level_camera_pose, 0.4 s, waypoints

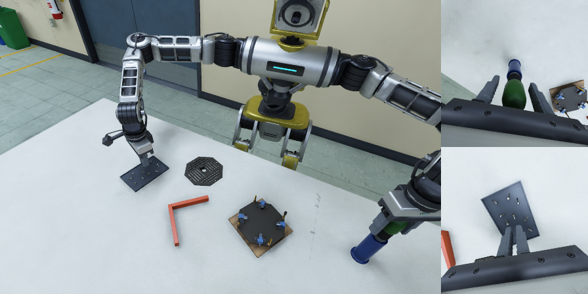R -247 602 561, 1 100 2, -63 -1 78, 9. L 421 500 269, 1 100 0, -100 0 -2, 62. Base. Camera 658, 3 68 73, 100 -4 0
R438650390501600502437499578009 L605625317501600500400500498062 B500500500

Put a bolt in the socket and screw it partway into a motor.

R436653390502600503429499571009 L605630317500600500400500498062
